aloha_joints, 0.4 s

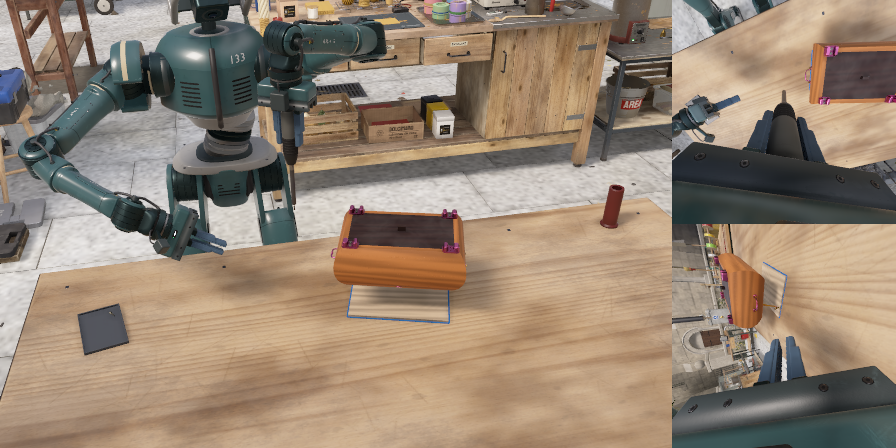R joints 67 40 -84 86 -51 44 3, 502 -34 167, 2 86 -50, 25 -49 -83, 8. L joints 115 27 -93 75 110 -104 18, 510 140 417, 0 0 -100, 54 84 0, 32. Torso joints 410. Base. Camera 1783 12 994, -84 15 -53, 19 98 -3
[2.010, 0.467, -1.618, 1.308, 1.917, -1.812, 0.308, 0.29, 1.166, 0.702, -1.458, 1.506, -0.890, 0.770, 0.058, 0.07, 0.410, 0.000, 0.000, 0.000]

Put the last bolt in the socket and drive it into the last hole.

[2.011, 0.466, -1.617, 1.305, 1.919, -1.815, 0.308, 0.00, 1.303, 0.826, -1.670, 1.568, -0.949, 0.740, 0.679, 0.08, 0.410, 0.000, 0.000, 0.000]
